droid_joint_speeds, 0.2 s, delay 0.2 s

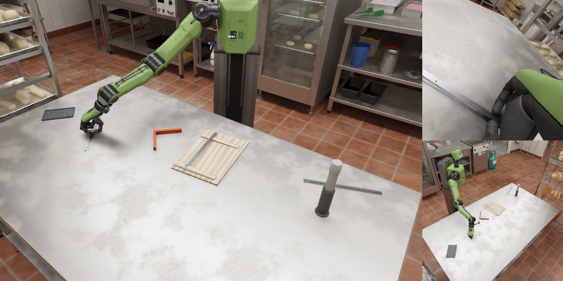R joints 35 40 43 -64 60, 523 -634 -5, 2 -1 -100, 19 -98 1, 3, tips 18 33 106, 18 59 107, 6 44 70, -10 41 62. Torso joints 643. Base. Camera 1663 62 845, -80 -10 -59, -12 99 0

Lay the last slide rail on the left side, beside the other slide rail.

[-0.02, 0.00, 0.02, -0.01, 0.02, 1.00, 0.000, 0.000, 0.000, 0.000, 0.000, 0.000, 0.000, 0.000, -0.006, 0.000, 0.005, -0.005, 0.053, 0.000, 0.000, 0.00]
